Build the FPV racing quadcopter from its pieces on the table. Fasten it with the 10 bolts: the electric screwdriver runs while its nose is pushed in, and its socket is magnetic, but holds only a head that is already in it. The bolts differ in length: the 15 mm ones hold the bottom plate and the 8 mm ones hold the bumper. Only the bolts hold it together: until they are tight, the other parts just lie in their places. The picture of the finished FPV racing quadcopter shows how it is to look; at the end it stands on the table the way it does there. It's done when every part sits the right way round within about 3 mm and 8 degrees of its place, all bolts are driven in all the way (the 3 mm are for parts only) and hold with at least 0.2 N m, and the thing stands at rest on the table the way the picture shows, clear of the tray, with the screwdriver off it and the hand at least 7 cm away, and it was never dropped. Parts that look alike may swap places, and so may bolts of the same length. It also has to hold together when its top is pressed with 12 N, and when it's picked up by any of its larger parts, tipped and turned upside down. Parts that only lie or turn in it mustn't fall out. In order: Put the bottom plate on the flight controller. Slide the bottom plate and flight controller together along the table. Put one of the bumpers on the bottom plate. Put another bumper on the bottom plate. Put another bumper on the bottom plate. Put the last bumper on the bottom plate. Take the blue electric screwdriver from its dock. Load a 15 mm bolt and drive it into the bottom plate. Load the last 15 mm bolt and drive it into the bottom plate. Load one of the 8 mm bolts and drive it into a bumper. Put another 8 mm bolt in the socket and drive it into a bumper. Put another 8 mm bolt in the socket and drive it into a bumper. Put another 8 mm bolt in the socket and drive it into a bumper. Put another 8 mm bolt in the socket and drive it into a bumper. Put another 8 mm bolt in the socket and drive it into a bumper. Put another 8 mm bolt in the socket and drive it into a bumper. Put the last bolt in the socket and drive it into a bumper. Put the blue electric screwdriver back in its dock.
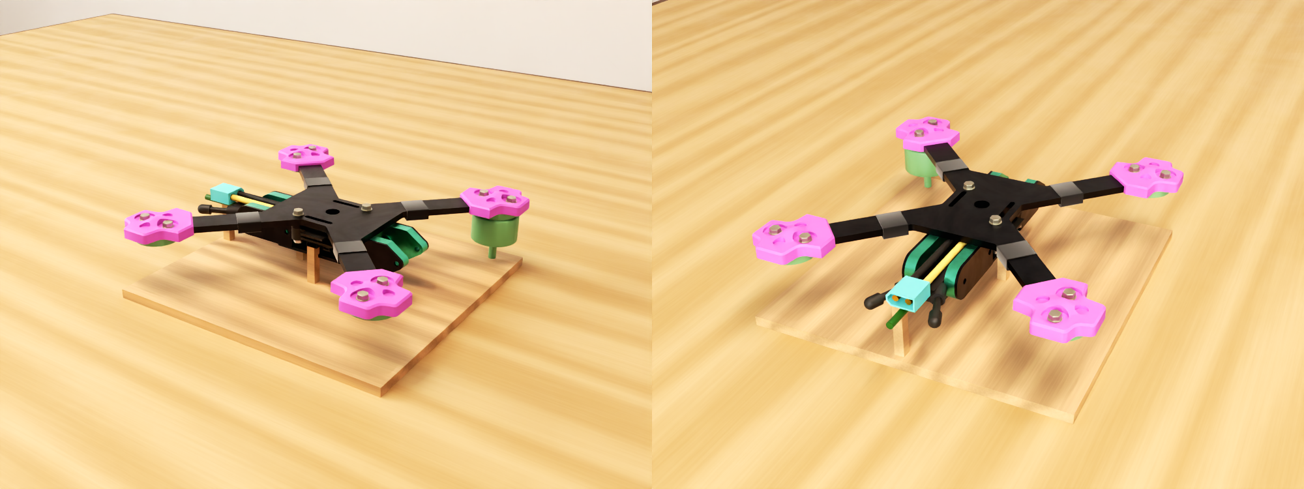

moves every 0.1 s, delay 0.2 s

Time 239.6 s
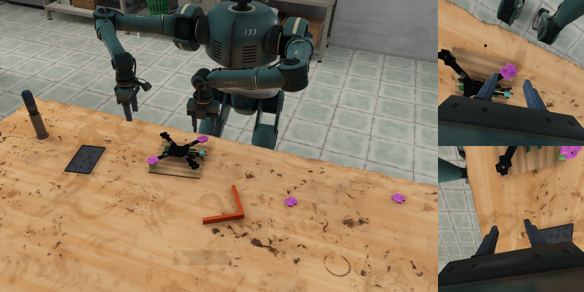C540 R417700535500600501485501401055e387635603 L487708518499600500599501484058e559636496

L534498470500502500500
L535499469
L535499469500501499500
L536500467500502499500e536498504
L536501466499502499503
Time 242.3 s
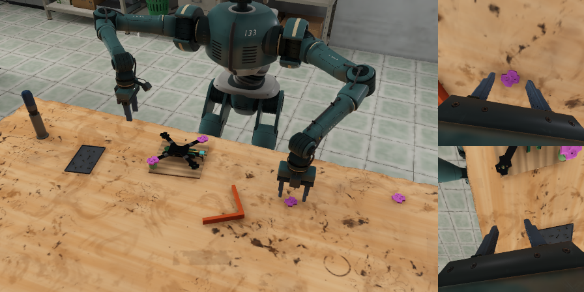C540 R417700535500600501485501401055e387635603 L558725454500600500596500473066e609645504

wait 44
L500501499
L500502499
L500503499
L500504500
L500505500
L500505500
L500505500
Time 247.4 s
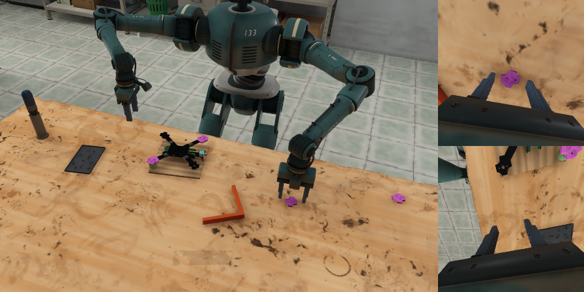C540 R417700535500600501485501401055e387635603 L558727453500600500596500473066e609646504

L500504500
L500504500
L500505500
L500505500
L499504500
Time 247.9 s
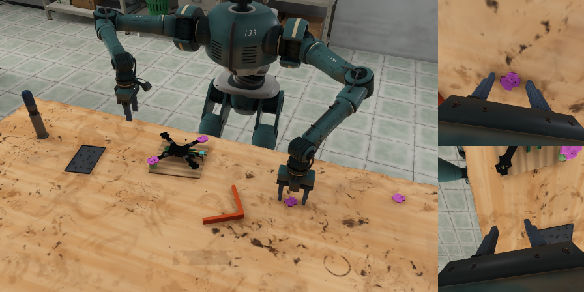C540 R417700535500600501485501401055e387635603 L559729453500600500596500473066e608647503

L500500500
L500500500
hold
hold
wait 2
L499500500500500500460
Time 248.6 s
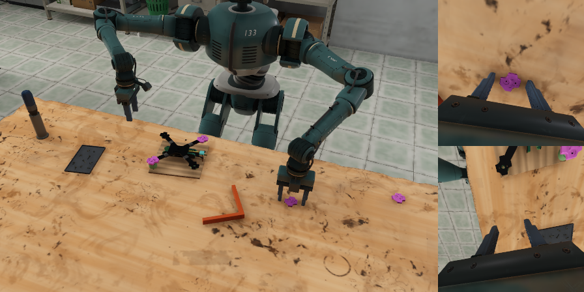C540 R417700535500600501485501401055e387635603 L559729453500600500596500473066e608647503

L499500500500500500460
L499500500500500500460
L500500500500500500460
L500500500500500500460
L500500500500500500490
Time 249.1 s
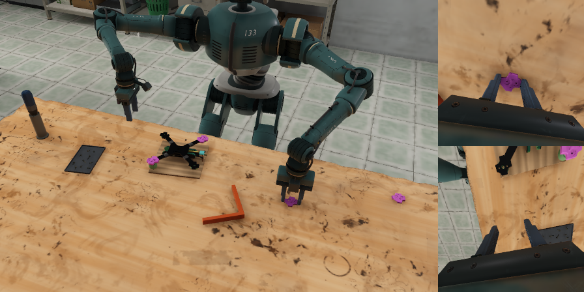C540 R417700535500600501485501401055e387635603 L558729453500600500596500473041e608647503

L500500500500500500490
L500500500500500500490
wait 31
L500498500
L501493500
L499485500500502500500
L494475502500505500500
L486468505500510500500
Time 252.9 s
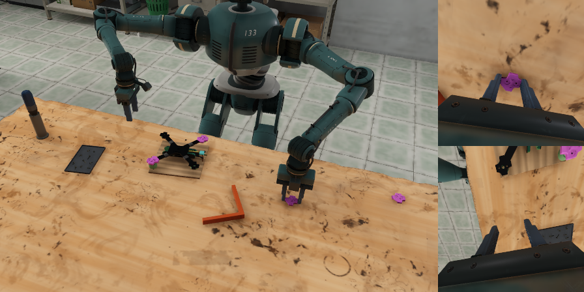C540 R417700535500600501485501401055e387635603 L558727453500600500596500473041e608647503

L477467509500516500500
L468470512501521500500
L462477515501523500500e482488492
L459485516500523500500
L456492517500523500500
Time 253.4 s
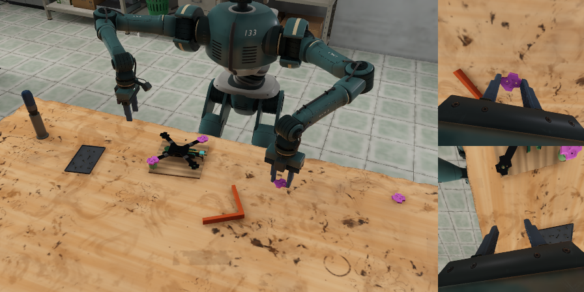C540 R417700535500600501485501401055e387635603 L544710459499600500582500443041e604639501

L454496518500523500500
L453498518500523500500e467497491
L453499518500523501500
L453499517500523501500
L452500518500523500500
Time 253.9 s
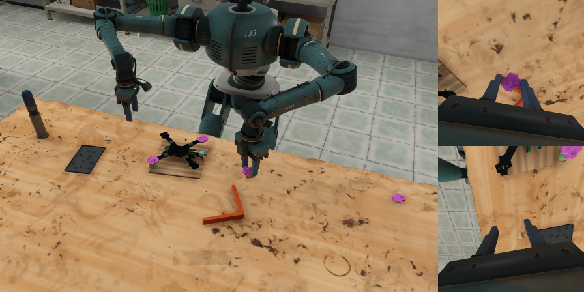C540 R417700535500600501485501401055e387636603 L518707469500600500549500413041e587638496

L452502518500523500500e458500497
L452502518500523500500
L453500518500523501500
L455500519500522501500
L458502517500520500500
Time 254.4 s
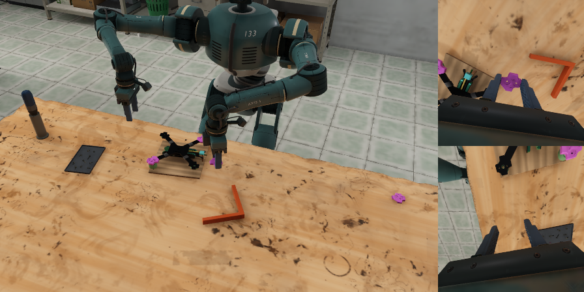C540 R417700535500600501485501401055e387636603 L494708478500600500511500401041e569639495

L467505513500516500500e468503507
L483509506499509501500
L495508501
L500505500
hold
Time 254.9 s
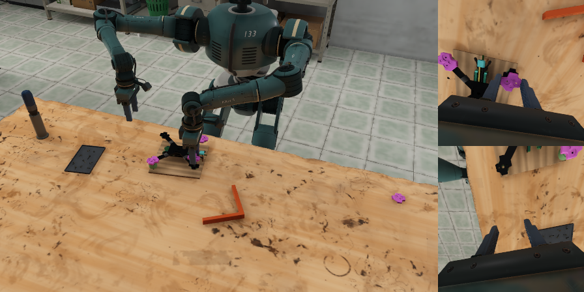C540 R417700535500600501485501401055e387636603 L477711484499600500483500402041e551642497

hold
hold
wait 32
L500501500502500500500
L500502500504500502500
L501503499507500505500
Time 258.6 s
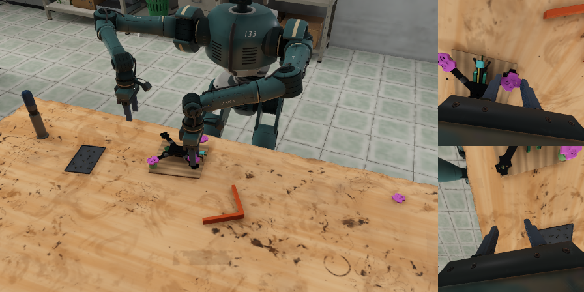C540 R417700535500600501485501401055e387636603 L477711484499600500483500401041e551642497

L502505498510500508500
L502506498513500509500
L501506498514500510500
L501506498512499509500
L501506499507499505500
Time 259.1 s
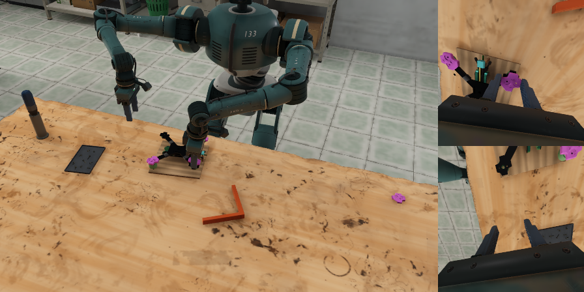C540 R417700535500600501485501401055e387636603 L478713483487597518482516403041e557650496

L500505500504500502500
L499505500
L499504501
L500501502
L500500503
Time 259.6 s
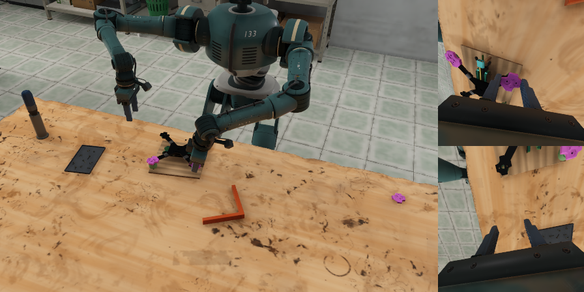C540 R417700535500600501485501401055e387636603 L478716483480594528481525405041e558654496

L499500503
L497500502
L497500502499500500500
L498501502497500498500
L498501502494500496500
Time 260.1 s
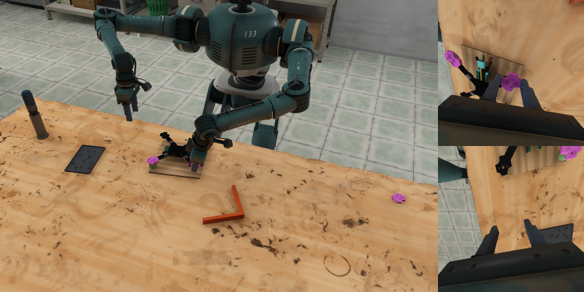C540 R417700535500600501485501401055e387636603 L478717484480594528481524405041e558654496

L498502502492501494500e492488501
Re500497500 L499503502490501493500
L499502501489500493500
L499502501489500493500
L500504501490500493500
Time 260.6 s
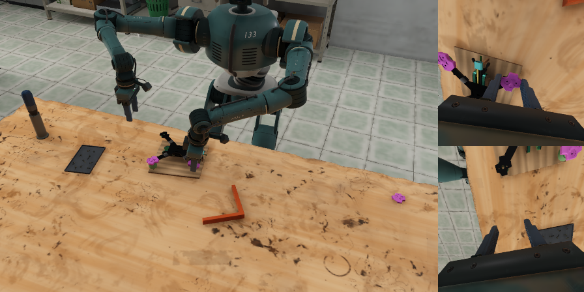C540 R417699535500600501485501401055e387635603 L477717484490599514482512402041e554648496

L500503501493500495500
L500502500497500497500
hold
hold
hold
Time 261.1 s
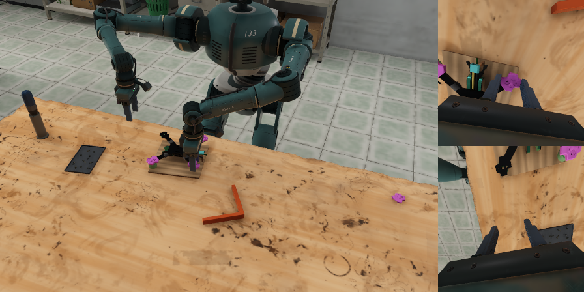C540 R417700535500600501485501401055e387635603 L477718484499600500483500401041e550645497

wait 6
L500501500499500500514
L500501500499500500513
hold
L500500500
L500496500
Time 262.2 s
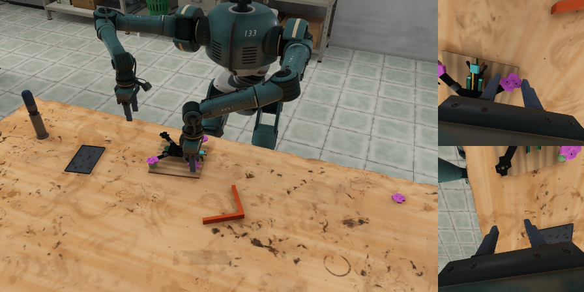C540 R417700535500600501485501401055e387635603 L477719485499600500483500401053e550645497

L500487500
L500479500
L500477499
L500481499
L500490499
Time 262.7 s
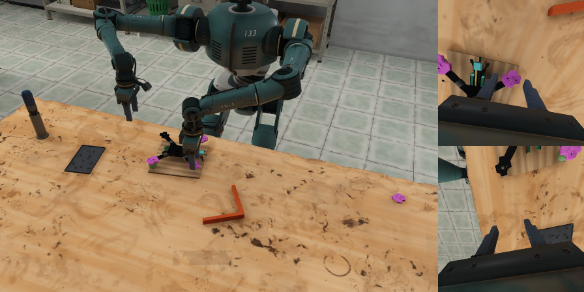C540 R417700535500600501485501401055e387635603 L477714485499600500483500401054e550643497

hold
hold
L500500501
hold
hold
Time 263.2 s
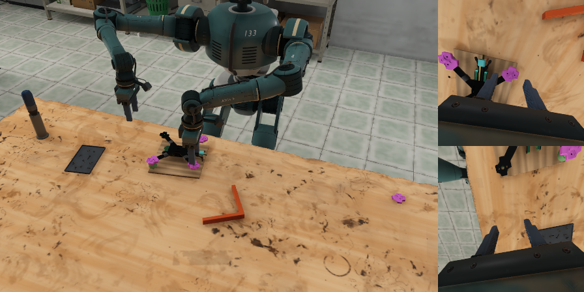C540 R417700535500600501485501401055e387635603 L477709484499600500483500401054e551641497

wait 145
L503500499
L510500498
L521500496500500500504
L535500494
L545500493
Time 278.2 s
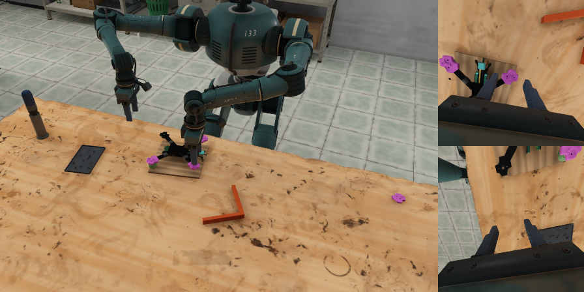C540 R417700535500600501485501401055e387635603 L480709484499600500483500401054e553640497

L549500492e546495496
L549500492
L551499492
L551499492501500499500
L549499491e543497509
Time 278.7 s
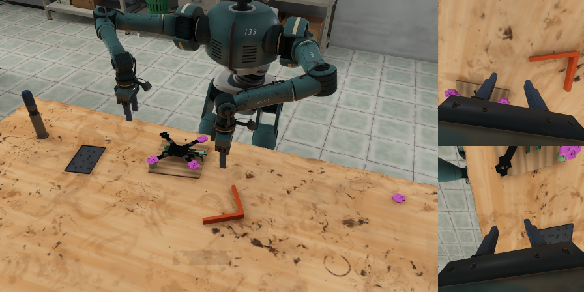C540 R417700535500600501485501401055e387634603 L509709479499600500483499401058e582639495

L549500491
L549500491
L549499491500501500504
L549499491e538499518
L548499491
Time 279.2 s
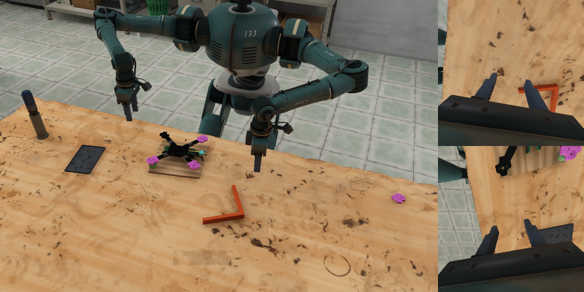C540 R417700535500600500485501401055e387635603 L536708475499600500483500402062e606639502

L549499492
L549500492
L549499491
L549500490
L550501490
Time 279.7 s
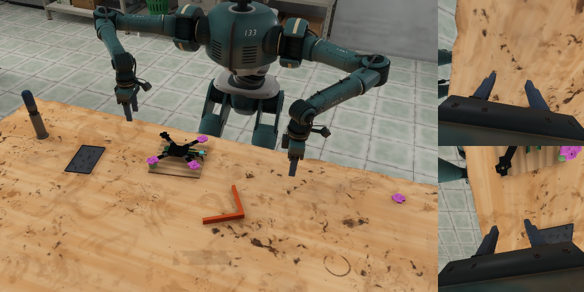C540 R417700535500600501485501401055e387635603 L564708470499600500482500402062e624640514

L551501491e520501521
Re500501500 L550500491
L549500490500500499500e513502517
L549499489
L548498489500500500504
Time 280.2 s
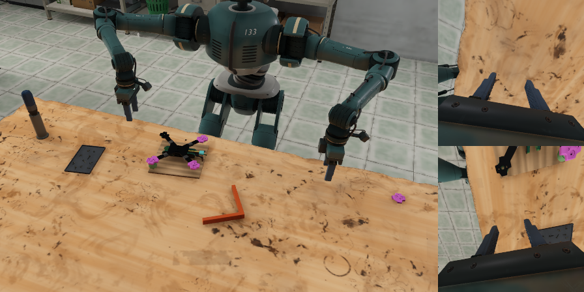C540 R417700535500600501485501401055e387634603 L589708465499600500482500402062e633642524

L550501491
L550500491
L549500491
L549502492
L549504492500501499500
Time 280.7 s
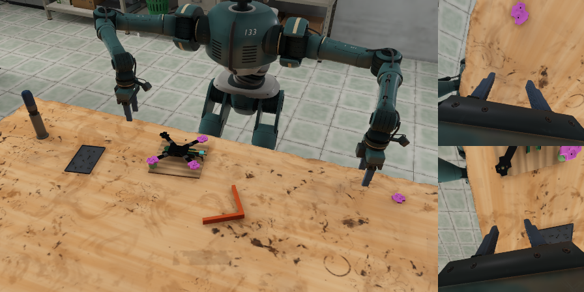C540 R417700535500600501485501401055e387634603 L619708459499600501482500402066e638643532

L546508492
L542516492
L537524492
L528529494
L518528496e491504488
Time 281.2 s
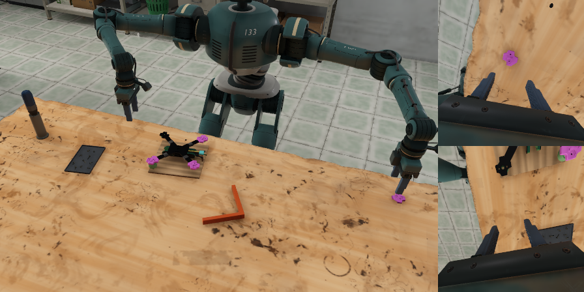C540 R417700535500600501485501401055e387634603 L644715455499600501481501402066e636645529

Re500502500 L508521498
L502513500
L500506500
hold
hold
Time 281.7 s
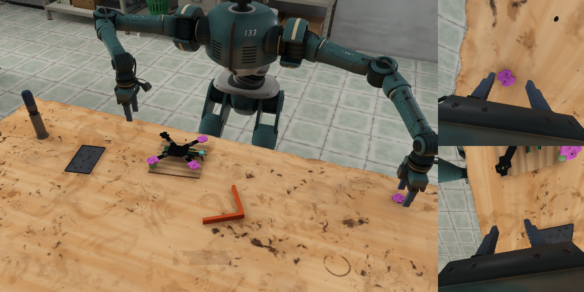C540 R417700535500600501485501401055e387635603 L649725455500600501481501402066e634648525

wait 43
L500500501
L500501501
L500502501
L500503502
L500503504
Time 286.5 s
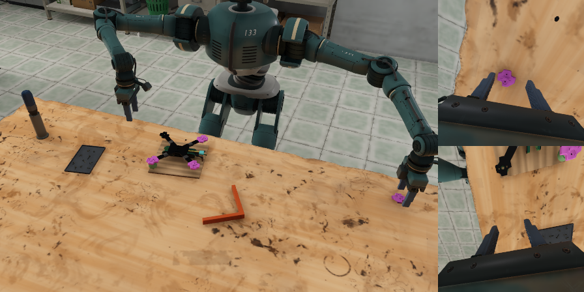C540 R417700535500600501485501401055e387635603 L649725455500600500481500402066e634648525

L499503504
L500504503
L500504503500499501500
L500503502
L500504501
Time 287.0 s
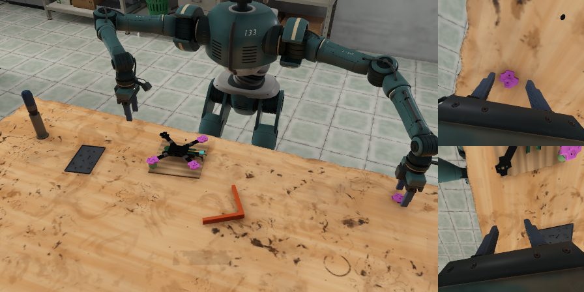C540 R417700535500600501485501401055e387635603 L648727456500600500481500402066e635648527

L500505501e499497499
L500504500
L499504499
L500505501
L500504500
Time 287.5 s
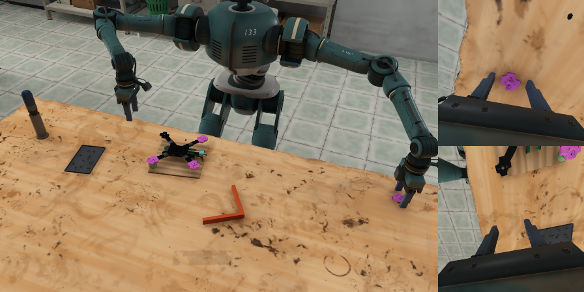C540 R417700535500600501485501401055e387635603 L648729457499600500482500402066e634648526

L500500500
hold
hold
hold
hold
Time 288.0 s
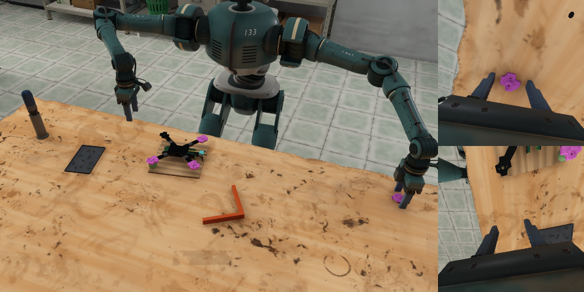C540 R417700535500600501485501401055e387635603 L648729457499600500482500402066e635648526

hold
L500500500500500500460
L500500500500500500460
L501500501500500500460
L501500501500500500460
L500500500500500500460
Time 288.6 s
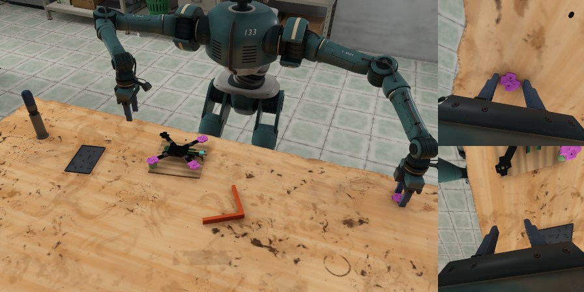C540 R417700535500600501485501401055e387635603 L648729457499600500482500402042e635648526

L499500499500500500490
L500500500500500500490
L500500500500500500490
hold
hold
hold
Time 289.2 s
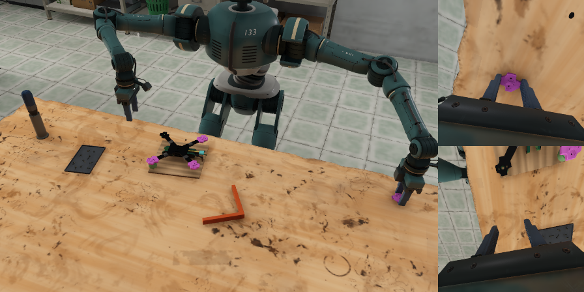C540 R417700535500600501485501401055e387635603 L648729457499600500482500402041e635648526

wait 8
R500495500 L500493500
R500481500 L501476500
R500475501 L502462501
R500484500 L501457502
R500496500 L500465502
L500482500
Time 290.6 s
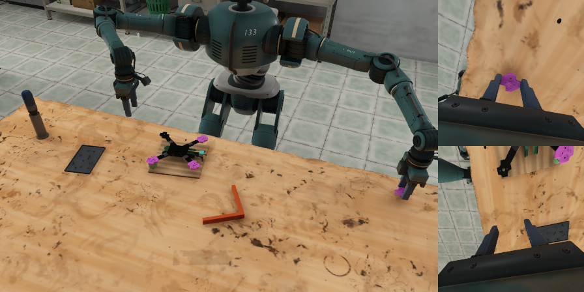C540 R417692535500600500485500401055e387633604 L649717457499600500482500402041e638645530

hold
hold
hold
L500500500
hold
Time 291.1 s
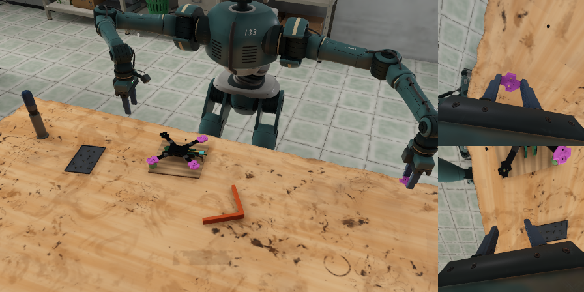C540 R417692535500600501485501401055e387633604 L649710457499600500482500402041e638644531

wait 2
B500498500
B500495500
B500492500
B499489500
B499486500
B499484500
B499482500
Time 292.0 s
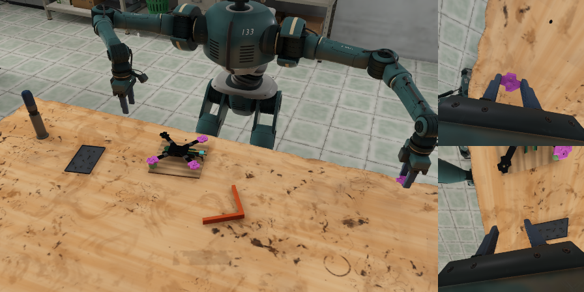C540 R413692537500600501485501401055e383633605 L645710459499600500482500402041e633644533

B499479500
B499476500
B499473500
B499471499
B499470499
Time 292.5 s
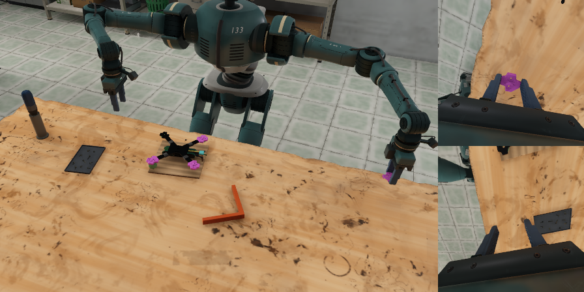C540 R402692541500600501485501401055e371633610 L634710463499600500482500402041e622644538

B499468500
B498467500
B498465500
B498464500
B499463500
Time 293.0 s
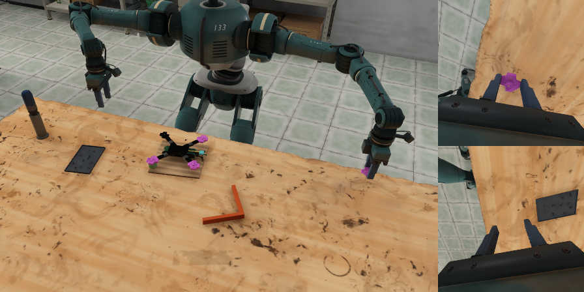C540 R388692547500600501485501401055e358633615 L620710469499600500482500402041e609644543

B499462500
B498461500
B498461499
B498461499
L500500500 B498461500
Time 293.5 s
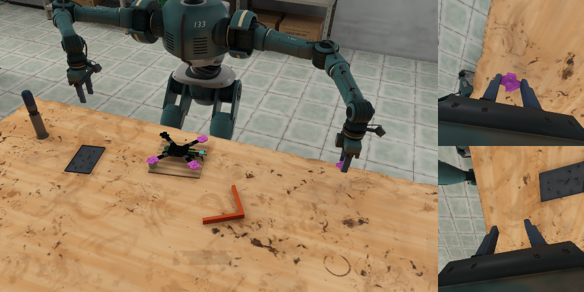C540 R366692556500600501485501401055e335633625 L598710478499600500482500402041e585644552

B499462500
B499463500
B498463500
B498465500
B499466500
